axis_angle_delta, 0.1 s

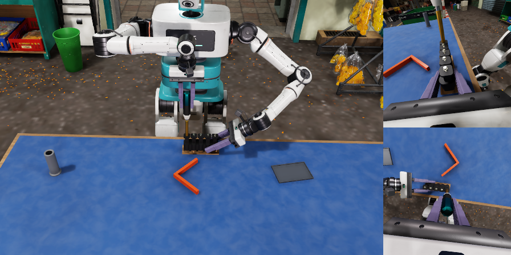R 375 -4 249, 0 0 -100, 2 -100 0, 30. L 374 90 28, 3 -84 -55, -100 -3 0, 41. Base. Camera 1529 54 1082, -77 -2 -64, -4 100 1

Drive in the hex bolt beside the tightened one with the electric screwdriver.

right position: 0.0 -0.1 -0.2; rotation: -0.48 0.85 0.20 0.2; gripper: 0.0
left position: 0.0 0.0 0.0; rotation: 0.14 -0.78 -0.61 0.2; gripper: 0.1
base: 0.0 0.0 0.0
